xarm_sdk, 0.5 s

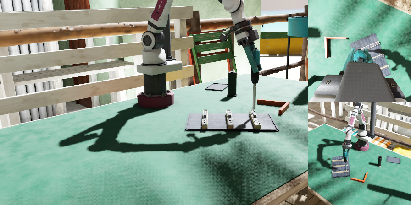R 453 128 190, 37 10 -93, 27 -96 1, 27. Camera 1165 -850 396, -78 56 -26, 60 80 -5
arm.set_servo_cartesian([452.6, 127.7, 190.0, 179.6, -22.3, 15.7])
arm.set_gripper_position(285)

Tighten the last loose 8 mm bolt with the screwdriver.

arm.set_servo_cartesian([448.1, 127.4, 180.2, 180.0, -22.1, 15.6])
arm.set_gripper_position(5)
